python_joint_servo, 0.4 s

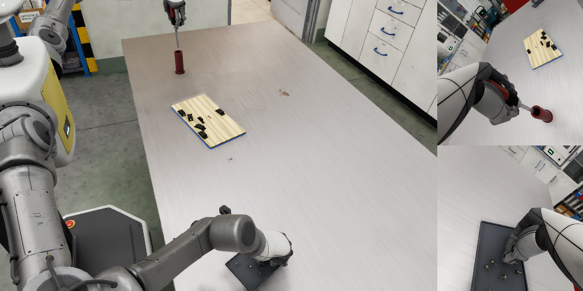R joints 24 88 -48 115 46 -40 59, 579 -485 6, 0 4 -100, 100 -5 0, 0, tips 19 46 122, 20 55 124, 7 47 75, -11 44 67. L joints 54 96 -41 89 125 -74 -52, 573 551 241, 6 7 -100, -52 85 3, 18, tips 15 -32 134, 27 -67 135, 7 -65 134, -11 -47 60. Torso joints 599. Base. Camera 327 -848 794, 22 70 -67, 95 -30 0
right.servo_j([0.420, 1.535, -0.842, 2.002, 0.800, -0.702, 1.023])
right.gripper.move(0.000)
right.move_thumb(0.019, 0.046, 0.122)
right.move_index(0.020, 0.055, 0.124)
right.move_middle(0.007, 0.047, 0.075)
right.move_ring(-0.011, 0.044, 0.067)
left.servo_j([0.934, 1.681, -0.716, 1.549, 2.177, -1.288, -0.913])
left.gripper.move(0.018)
left.move_thumb(0.015, -0.032, 0.134)
left.move_index(0.027, -0.067, 0.135)
left.move_middle(0.007, -0.065, 0.134)
left.move_ring(-0.011, -0.047, 0.060)
torso.move(0.599)
base.move(0.000, 0.000, 0.000)

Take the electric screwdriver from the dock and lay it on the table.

right.servo_j([0.418, 1.534, -0.843, 2.001, 0.798, -0.702, 1.023])
right.move_thumb(0.019, 0.050, 0.121)
right.move_index(0.021, 0.052, 0.122)
right.move_ring(-0.011, 0.044, 0.066)
left.servo_j([0.945, 1.678, -0.712, 1.544, 2.173, -1.302, -0.905])
left.gripper.move(0.004)
left.move_thumb(0.010, -0.074, 0.113)
left.move_index(0.022, -0.042, 0.124)
left.move_middle(0.006, -0.049, 0.125)
